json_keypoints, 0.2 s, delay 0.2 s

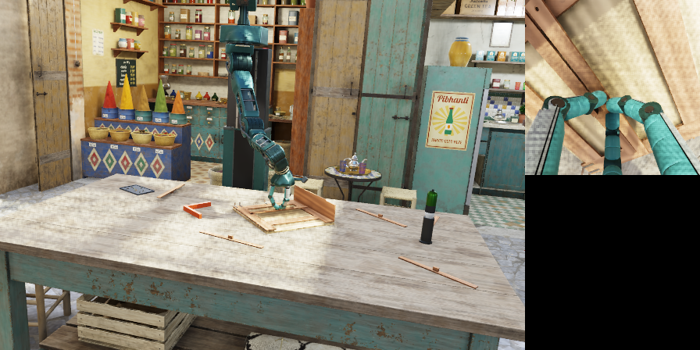R 388 303 43, 1 2 -100, 95 -33 0, 6, tips 0 -18 151, 0 0 148, -14 8 151. Base. Camera 2163 633 605, -95 -22 -23, -24 97 5
{"arm": {"points": [386.5, 300.9, 162.6, 375.5, 307.2, 42.6, 399.9, 298.7, 42.7], "thumb": [0.0, -17.5, 151.4], "index": [0.2, 0.1, 148.4], "middle": [-13.7, 7.9, 151.0]}, "base": [0.0, 0.0, 0.000]}

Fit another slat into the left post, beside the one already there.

{"arm": {"points": [392.7, 304.1, 159.5, 379.6, 307.5, 39.8, 398.4, 300.8, 39.3], "thumb": [-1.0, -7.6, 146.4], "index": [-1.9, -1.9, 147.6], "middle": [-4.5, -3.2, 144.2]}}
